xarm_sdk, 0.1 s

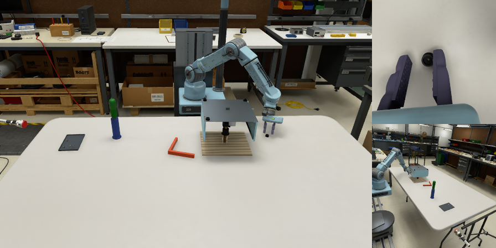R 579 350 32, 52 -19 -84, -34 -94 0, 29. Base. Camera 1881 -140 811, -87 4 -49, 4 100 1
arm.set_servo_cartesian([579.2, 350.2, 31.9, 179.7, -33.3, -19.7])
arm.set_gripper_position(344)
base.move(0.0, 0.0, 0.0)

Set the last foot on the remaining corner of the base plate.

arm.set_servo_cartesian([577.5, 350.9, 18.4, 179.6, -35.0, -19.7])
